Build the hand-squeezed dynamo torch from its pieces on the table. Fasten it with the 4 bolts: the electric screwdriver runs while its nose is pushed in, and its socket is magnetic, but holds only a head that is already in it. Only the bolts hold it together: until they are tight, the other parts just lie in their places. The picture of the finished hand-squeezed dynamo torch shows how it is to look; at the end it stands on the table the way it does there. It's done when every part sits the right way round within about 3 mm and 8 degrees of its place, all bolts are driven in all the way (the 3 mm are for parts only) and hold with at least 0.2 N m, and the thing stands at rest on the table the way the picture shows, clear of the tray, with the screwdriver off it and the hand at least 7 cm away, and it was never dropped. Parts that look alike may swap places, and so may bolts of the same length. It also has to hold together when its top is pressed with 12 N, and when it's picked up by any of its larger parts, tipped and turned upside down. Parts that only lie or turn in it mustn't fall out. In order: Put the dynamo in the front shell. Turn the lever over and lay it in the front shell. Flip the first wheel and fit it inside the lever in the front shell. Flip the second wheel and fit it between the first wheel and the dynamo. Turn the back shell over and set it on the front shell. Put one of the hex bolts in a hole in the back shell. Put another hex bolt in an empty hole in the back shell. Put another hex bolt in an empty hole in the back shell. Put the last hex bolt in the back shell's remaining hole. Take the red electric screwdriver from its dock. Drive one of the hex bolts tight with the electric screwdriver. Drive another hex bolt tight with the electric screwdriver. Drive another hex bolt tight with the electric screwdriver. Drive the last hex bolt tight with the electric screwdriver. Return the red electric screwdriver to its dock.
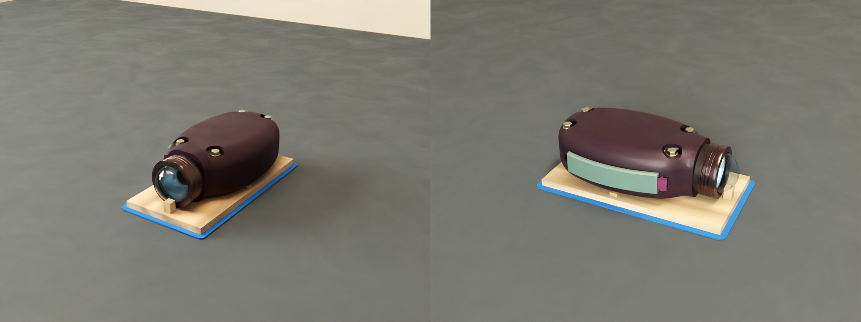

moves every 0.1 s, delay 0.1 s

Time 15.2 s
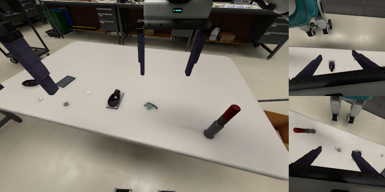C548 R521550318500600500400500504128e584513292 L433546293501600500400501504128e384488238 E502547

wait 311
B500500501
R498500500 L499500499 B500500506
R494500501500499500500 L496500496500499500500 B500500515
R489500501500497500500 L491500493500497500500 B500500524
R487500501500496500500 L489500492500496500500 B500500532
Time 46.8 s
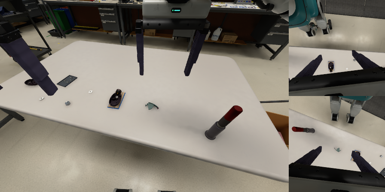C548 R519550318499600500400499503128e581513293 L432546292501600500400501503128e382490235 E502547

R486500502500496500500 L490500491500496500500 B500500539
R487500502500497500500 L490500490500497500500 B500500547
R487500501501497500500 L490500491500497500500 B500500554
R487500500501497500500 L491500491500497500500 B500500560
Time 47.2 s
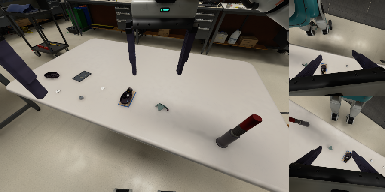C548 R513550319499600500400499497128e574512295 L427546288501600500400501497128e378495230 E502547

R489500500500497500500 L492500492500497500500 B500500565
R491500501500497500500 L493500493499497501500 B500500570
R491500501 L494500494499498501500 B500500574
R492500500500498500500 L495500494500498500500 B500500576
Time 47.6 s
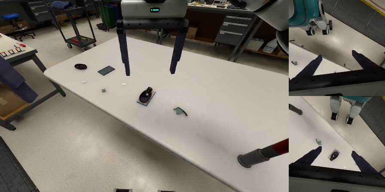C548 R509550319500600500400500493128e569512295 L424546285501600500400501493128e376498227 E502547

R494499499 L496500495 B500500578
R496499500501499500500 L497500497500499500500 B500500580
R497500500501499500500 L498500498 B500500580
L499500498 B500500579
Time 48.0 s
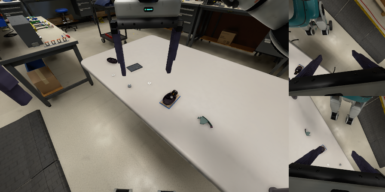C548 R506550319500600500400500491128e567511295 L422546283502600500400502490128e374501225 E502547

R500500500 B500500577
R502500500 L502499501 B500500574
R504500500500501500500 L503499503500501501500 B500500571
R506500500500502501500 L503500504 B500500566
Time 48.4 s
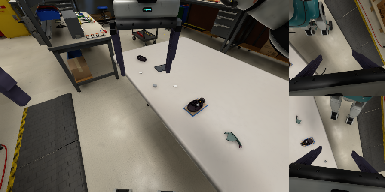C548 R506550319500600501400500490128e568511295 L423546283501600500400501491128e375499226 E502547

R507500500500502501500 L504500505500502500500 B500500561
R508500500500502500500 L506500506500502500500 B500500555
R509500499500502500500 L507500507500502500500 B500500549
R511500499500503500500 L508500507500503500500 B500500541
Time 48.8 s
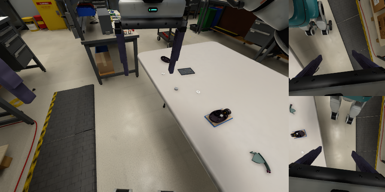C548 R510550319500600500400500493128e572512295 L425546285501600500400501493128e377496229 E502547

R512500500500503500500 L509500508500503500500 B500500534
R513500500500503500500 L509500509500503500500 B500500526
R513500499500504500500 L510500509500503500500 B500500517
R514500498500504500500 L511500509500504500500 B500500508
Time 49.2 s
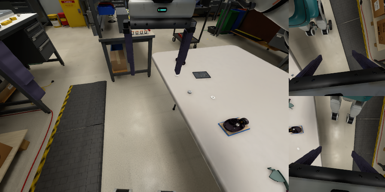C548 R515550319500600501400500498128e579512293 L428546289501600500400501498128e381492234 E502547

R515500498500503500500 L511499510500504500500 B503500502
R512500499500503500500 L509500508500503500500 B511500500
R507501500499502500500 L506501506500502500500 B523500500
R504501501499501500500 L502501505 B534500500
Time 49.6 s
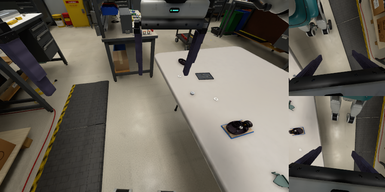C547 R520550318500600501400500503128e584513294 L432546293501600500400501503128e384489240 E502547

B544500500
B552500500
B558500500
B561500500
